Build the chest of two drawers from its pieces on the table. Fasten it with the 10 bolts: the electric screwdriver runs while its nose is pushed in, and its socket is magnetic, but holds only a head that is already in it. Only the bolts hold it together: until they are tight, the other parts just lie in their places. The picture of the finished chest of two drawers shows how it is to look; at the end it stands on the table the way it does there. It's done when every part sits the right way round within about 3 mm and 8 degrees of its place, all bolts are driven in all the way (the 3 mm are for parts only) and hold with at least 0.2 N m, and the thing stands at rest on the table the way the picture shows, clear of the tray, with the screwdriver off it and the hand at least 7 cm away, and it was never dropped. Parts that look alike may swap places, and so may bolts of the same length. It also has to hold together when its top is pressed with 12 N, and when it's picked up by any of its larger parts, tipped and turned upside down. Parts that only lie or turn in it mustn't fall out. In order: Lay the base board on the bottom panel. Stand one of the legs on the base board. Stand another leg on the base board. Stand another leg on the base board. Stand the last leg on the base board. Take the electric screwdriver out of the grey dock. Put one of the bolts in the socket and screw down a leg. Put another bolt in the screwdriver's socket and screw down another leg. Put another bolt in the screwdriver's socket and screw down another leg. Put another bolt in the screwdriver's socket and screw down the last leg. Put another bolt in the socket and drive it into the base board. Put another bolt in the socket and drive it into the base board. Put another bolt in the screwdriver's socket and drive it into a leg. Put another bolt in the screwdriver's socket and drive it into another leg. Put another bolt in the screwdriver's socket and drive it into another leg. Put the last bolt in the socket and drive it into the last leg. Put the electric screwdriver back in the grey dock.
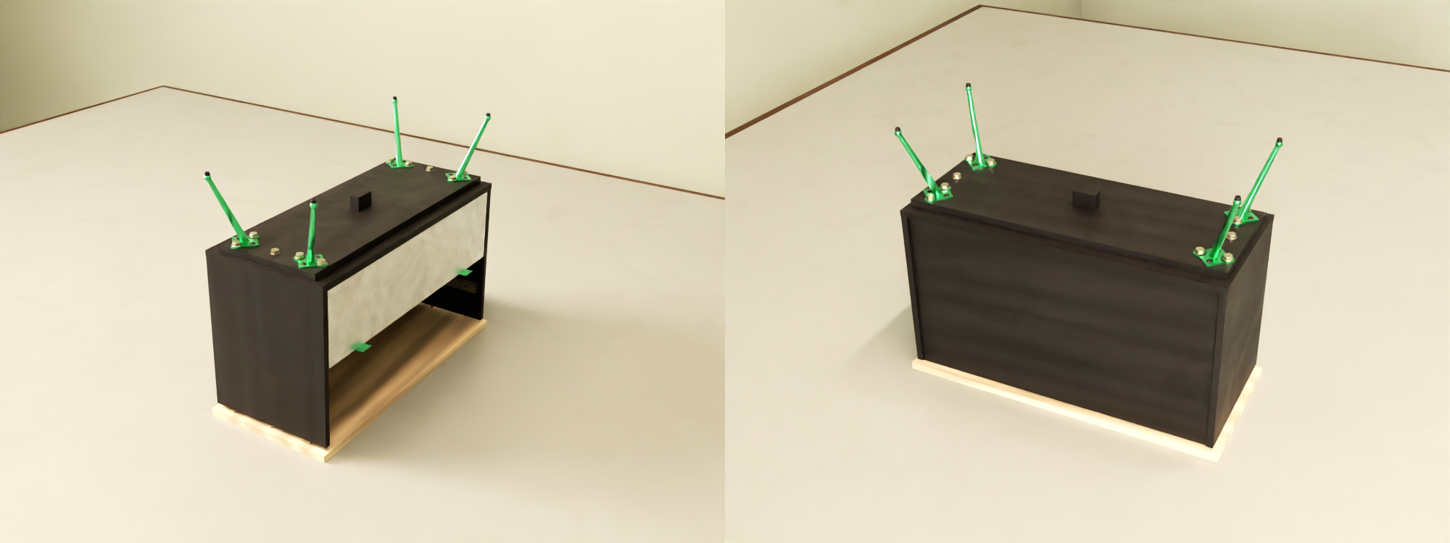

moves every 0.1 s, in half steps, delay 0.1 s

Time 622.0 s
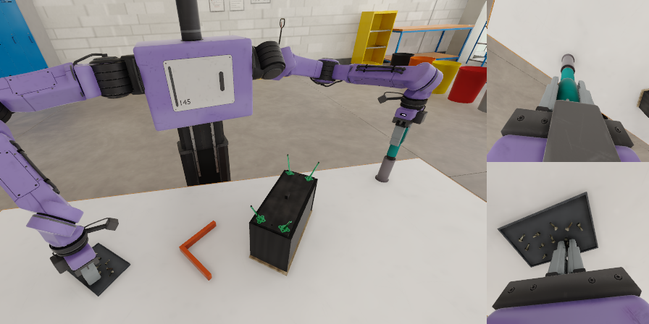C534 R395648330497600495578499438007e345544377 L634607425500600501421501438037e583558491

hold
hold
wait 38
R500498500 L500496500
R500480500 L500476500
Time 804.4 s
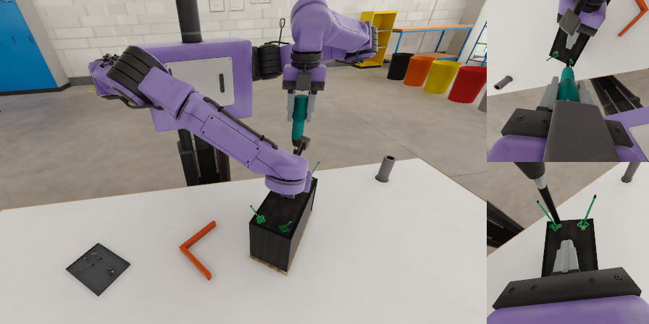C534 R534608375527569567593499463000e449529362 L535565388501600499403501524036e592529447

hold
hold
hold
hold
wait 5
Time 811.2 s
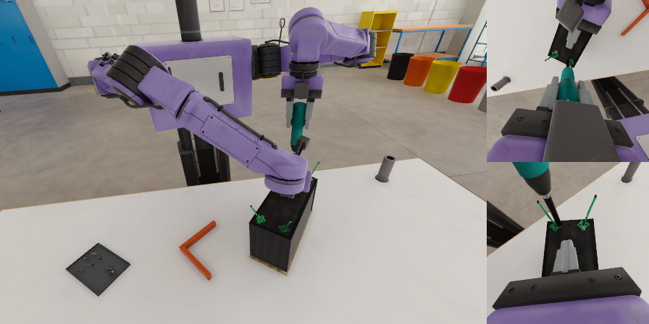C534 R533608376527569567593499463000e450529362 L535571390501600499403502524036e593532448

hold
hold
L502512499
hold
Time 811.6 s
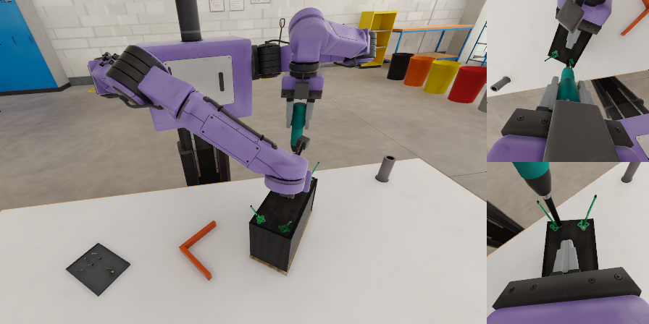C534 R533608376527569567593499463000e450529362 L535571390501600499403501524036e593532448

hold
hold
hold
hold
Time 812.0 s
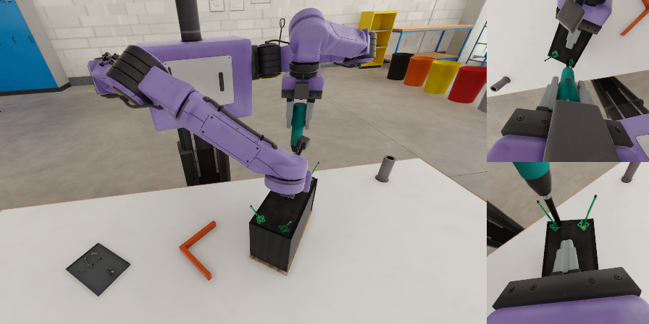C534 R533608376527569567593499463000e450529362 L535571390501600499403501524036e593532448

L500512500
hold
hold
hold
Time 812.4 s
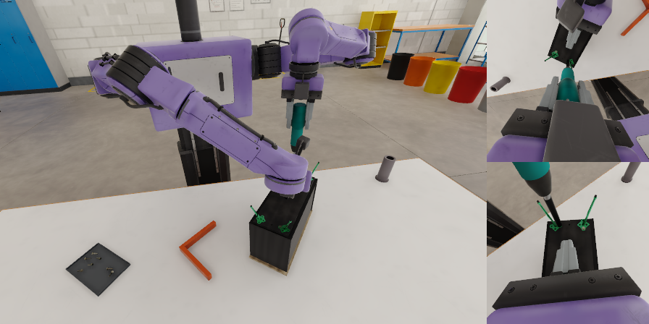C534 R533608376527569567593499463000e450529362 L535571390501600499403501524036e593532448

hold
L502512499
hold
hold
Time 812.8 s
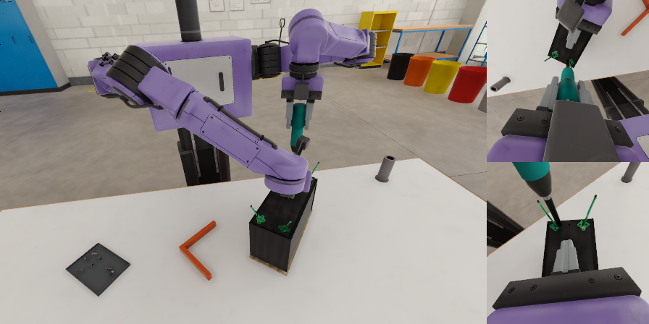C534 R533608376527569567593499463000e450529362 L535571390501600499403501524036e593533448

hold
hold
hold
hold
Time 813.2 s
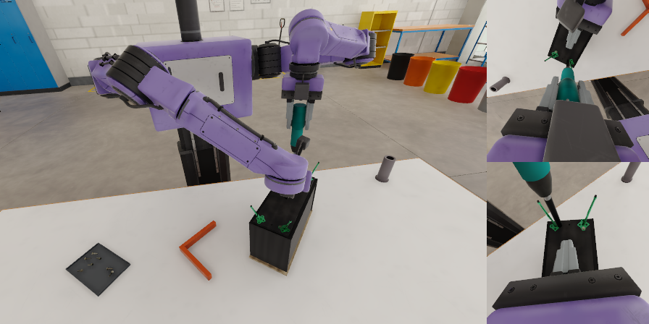C534 R533608376527569567593499463000e450529362 L535571390501600499403501524036e593533448

hold
hold
hold
L502510499
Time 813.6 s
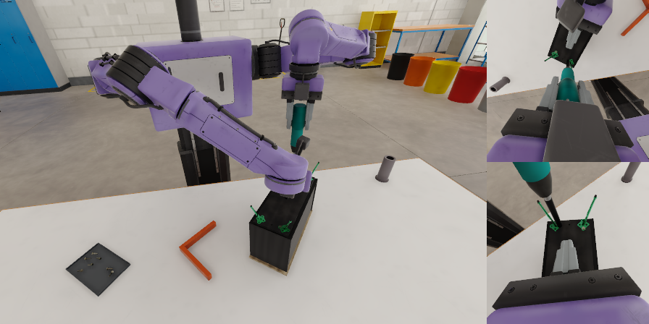C534 R533608376527569567593499463000e450529362 L535572390501600499403501524036e593533448

hold
hold
hold
hold
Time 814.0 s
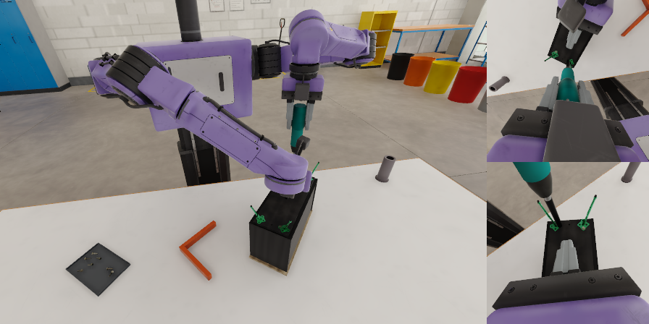C534 R533608375527569567593499463000e450529362 L535572390501600499403501523036e593533448

hold
L502506499
L502498499
L502486499
L500476500
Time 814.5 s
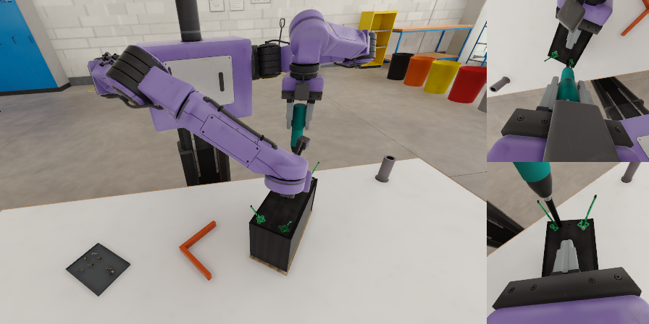C534 R533608375527569567593499463000e450529362 L535571390501600499403501524036e593533448

L500472500
L498464494
L497464491
L497474491
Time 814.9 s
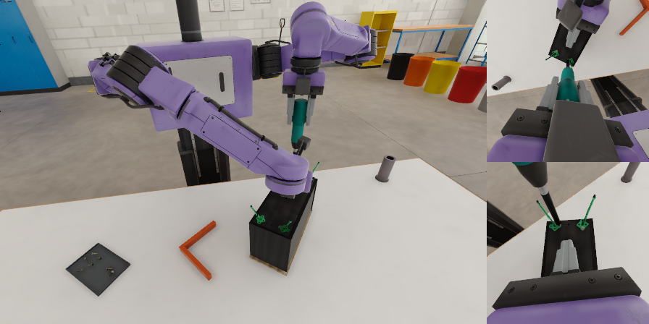C534 R534608375527569567593499463000e450529362 L535568390501600499403501524036e592531448

hold
hold
hold
hold
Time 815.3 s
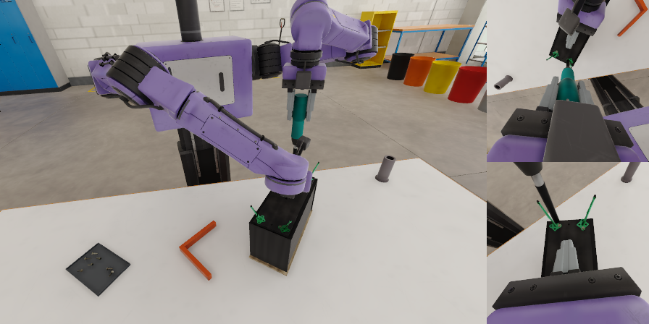C534 R534608375527569567593499463000e450529362 L535565389501600500403501524036e592529446

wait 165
R498504501
R498484501
R494458502
R471436496497500503500
R439426490492500507500
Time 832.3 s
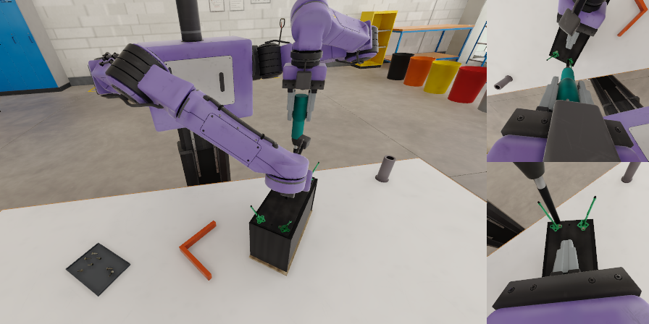C534 R534607375527569567593499463000e449528362 L535565388501600500403501524036e592529446

R404428481488500509500
R382430479487500511500
R368432475487500511500
R363434475488500513500
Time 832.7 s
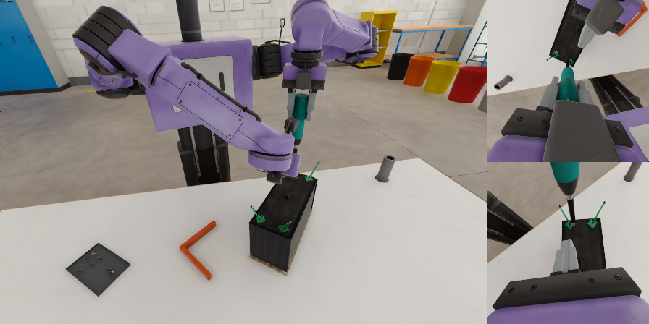C534 R522596373525573563593501463000e440512362 L535565389501600499403501524036e592529446

R363436473486498514500
R364440470486498514500
R362444471486498514500
R362450471486498514500
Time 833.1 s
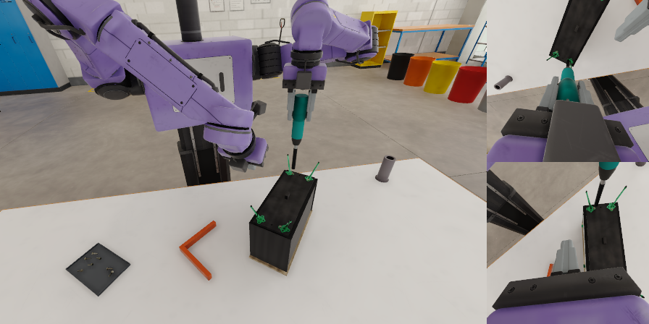C534 R501586369520580557593504462000e425496365 L535565388501600499403501524036e592529446

R358454472486498516500
R356458473486496516500
R352464473484496514500e407454548
R349470471484496514500
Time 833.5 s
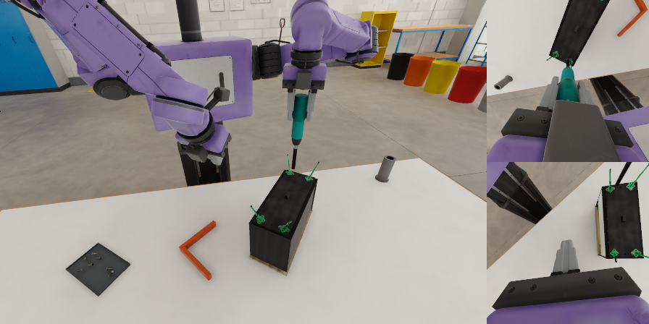C534 R480579364514585551592507462000e411485371 L535565388501600499403501524036e592529446

R348478472484496514500
R347484470484496514500
R346492468483494512500
R346502468481494513500e422486554
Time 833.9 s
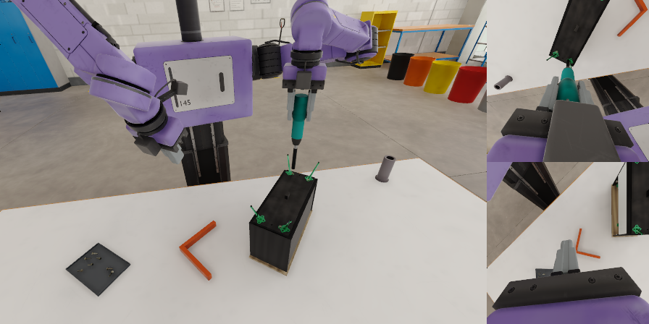C534 R457575360508590543592510463000e396480379 L535565389501600499403501524036e592529446

R347518466479494512500
R351532464479494512500
R359550462476492511500e442504527
R368566458476492509500e436518510
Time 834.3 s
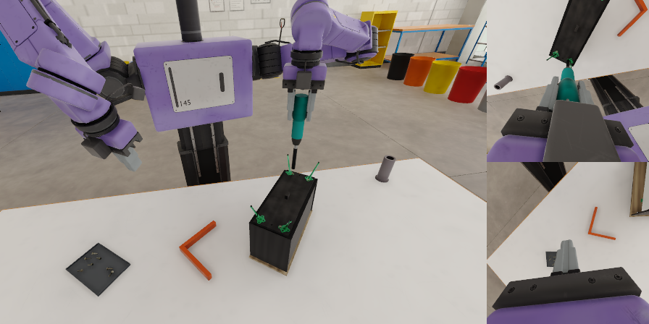C534 R433576354502594533593511464000e384478387 L535565389501600499403501524036e592529446

R383584457473492508500e437528495
R397600456472492506500
R414616456472492504500e471534466
R432624454471492502514
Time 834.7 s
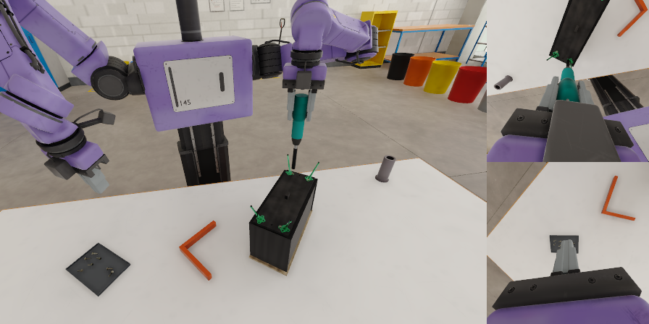C534 R414588348497598520594510466000e375481388 L535565389501600499403501524036e592529446

R453632453471492502509e512538432
R472634451472494499510
R485638448472494499500
R493640445474496499506e576556398
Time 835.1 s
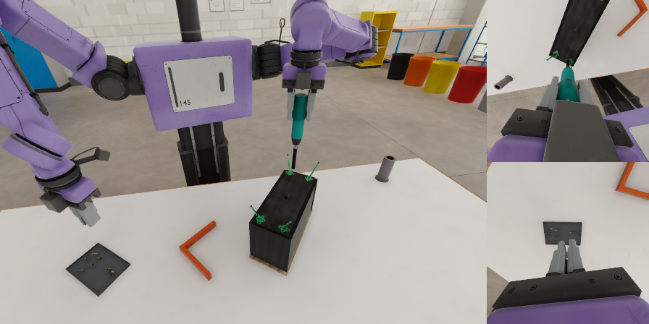C534 R405608341496600506595506469016e375487378 L535565389501600499403501524036e592529446

R498638448476496498500
R502630453478496497500
R503612467
R504590482490498497500
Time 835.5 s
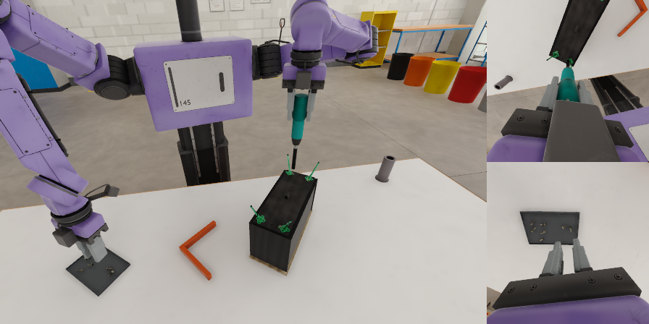C534 R404629332496600493595502470022e388497363 L535565388501600499403501524036e592529446

R504558492495498498500
hold
hold
hold
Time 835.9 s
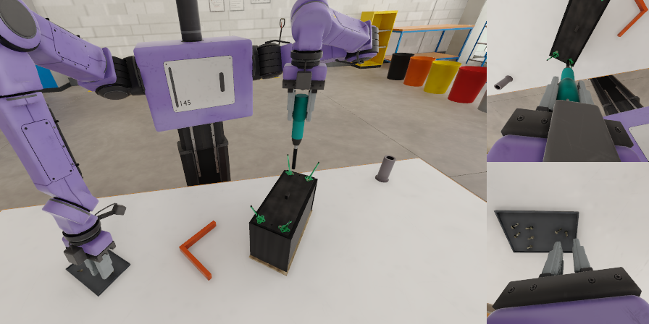C534 R405641330497599489596500470022e401504355 L535565388501600499403501524036e592529446

hold
hold
hold
hold
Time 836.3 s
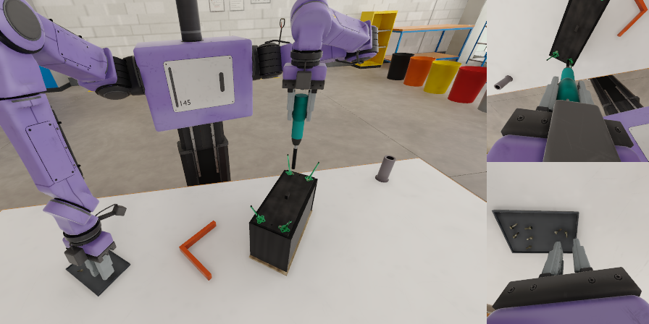C534 R405641330497599488596499471022e403505355 L535565388501600499403501524036e592529446

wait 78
R496500501500498500500
R487494500501486502500
R474488499501472502500
R459480498501454504500e406490517
R446478498502440506500
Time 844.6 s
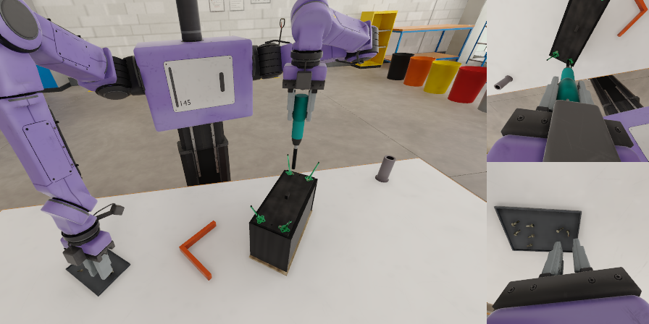C534 R403640329497599488598500479022e396504356 L535565388501600499403501524036e592529446

R441476502503430508500
R441478506505424507500e366504546
R445480511506420504500
R449482518508420504500
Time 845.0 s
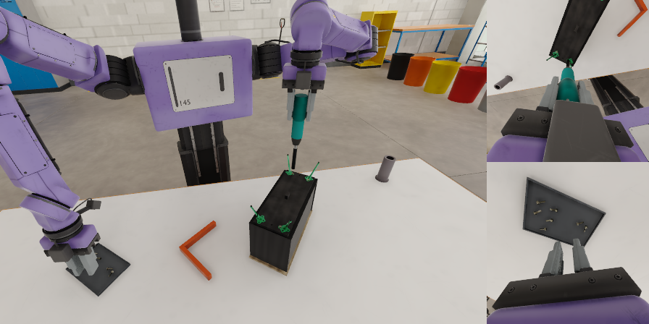C534 R395637330498599489599503511022e382503360 L534565388501600499403501524036e592529446

R456488524507418502500
R463490528506418500500e408522558
R470496530505418496500
R478498533504420494500
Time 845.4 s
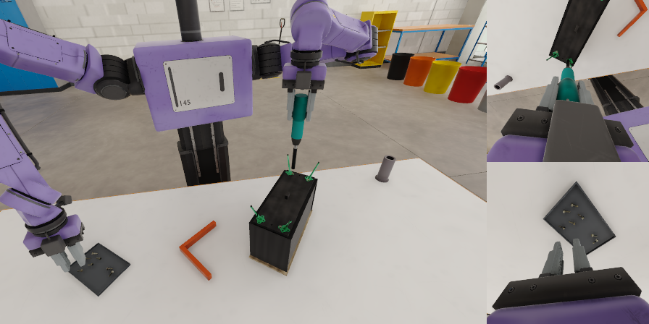C534 R387634333501600492585503552022e364505369 L535565389501600499403501524036e592529446

R484500538505420492500
R489502540503418490500e465508534
R497502539502418489500e482500521
R503504539500420487500e494494513
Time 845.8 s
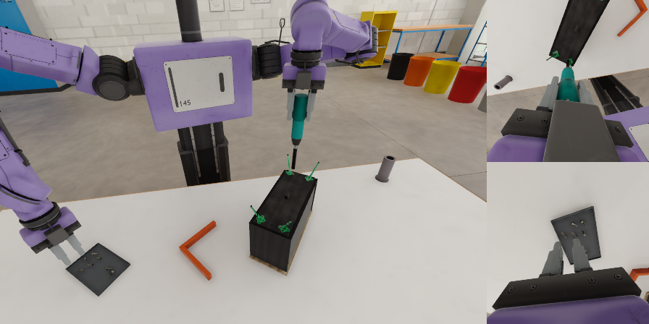C534 R384634338508600496555499583022e353509378 L534565389501600499403501524036e592529446

R510504539499420485500e491500512
R514506538496422482500e488504513
R515508537495424481500e483512512
R517514534495432481500e483518511 L498498501
